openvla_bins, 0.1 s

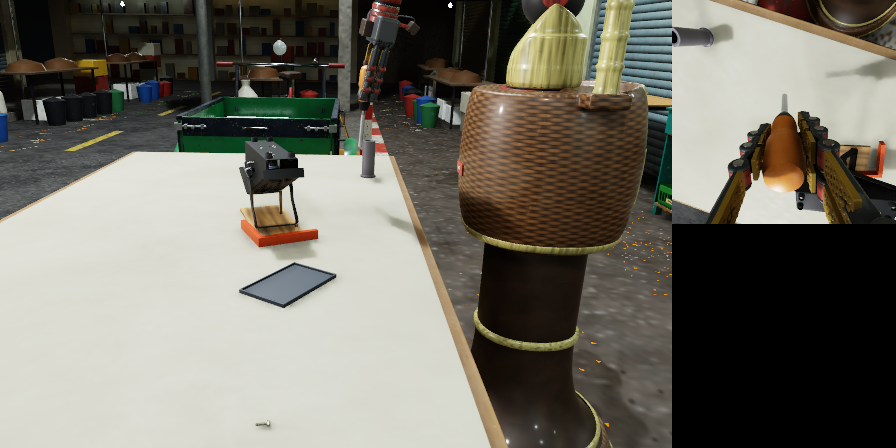R 74 -329 1364, -21 88 42, 29 47 -83, 34. Base. Camera 400, 1 -95 -31

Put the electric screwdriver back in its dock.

130 121 148 126 132 129 35 128 128 128
